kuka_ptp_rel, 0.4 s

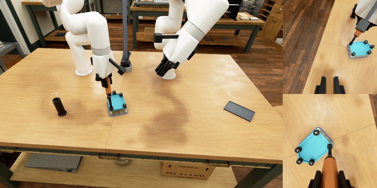R joints 13 14 26 100 -7 68 -28, 495 -12 994, 0 0 -100, 93 -37 0, 27. L joints -9 0 5 103 36 73 -89, 573 239 1120, 15 -56 -82, -97 -26 0, 11. Camera 1093 190 1427, -76 -5 -64, -7 100 1

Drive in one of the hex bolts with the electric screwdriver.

R: PTP_REL {A1 -0.02, A2 0.08, A3 -0.03, A4 0.26, A5 -0.04, A6 -0.33, A7 -0.01}
R: GRIP(0.3)
